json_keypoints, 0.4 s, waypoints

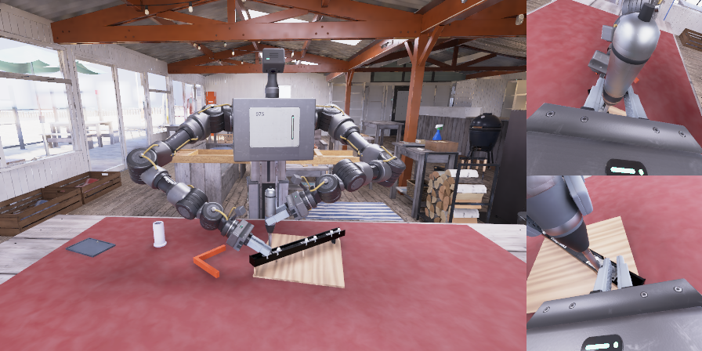R 526 -85 74, 30 83 -47, 94 -34 0, 11. L 500 -70 172, -7 -88 -47, -100 9 0, 35. Base. Camera 1359 -188 527, -96 11 -24, 11 99 0
{"right": {"points": [489.7, -183.8, 130.8, 511.9, -79.3, 74.0, 540.6, -89.8, 74.1]}, "left": {"points": [509.4, 35.8, 227.4, 472.9, -67.7, 171.5, 528.0, -72.4, 171.6]}, "base": [0.0, 0.0, 0.000]}

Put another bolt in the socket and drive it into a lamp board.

{"right": {"points": [490.0, -183.9, 126.5, 511.6, -80.2, 68.1, 540.3, -90.7, 68.1]}, "left": {"points": [509.8, 35.5, 223.7, 490.5, -69.2, 167.4, 510.9, -71.0, 167.4]}, "base": [0.1, 0.0, 0.000]}
